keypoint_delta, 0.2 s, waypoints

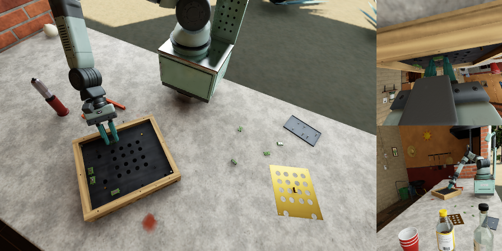R -246 570 298, 30 72 -63, 90 0 44, 22. Camera 644, 5 84 54, 100 -6 0

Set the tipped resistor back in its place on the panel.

R500503500505500502495500498
